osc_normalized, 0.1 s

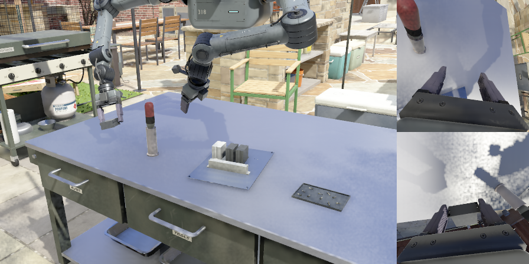R 342 -377 99, 36 37 -86, -36 90 24, 71. L 285 -21 203, -48 -44 -76, -87 32 37, 76. Base. Camera 1455 645 601, -82 -45 -36, -47 88 -3

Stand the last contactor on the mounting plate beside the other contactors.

[-0.048, 0.121, 0.023, 0.063, -0.033, 0.061, -0.20, 0.000, -0.020, 0.019, -0.024, 0.020, -0.005, -0.64, 0.000, 0.000, 0.000]
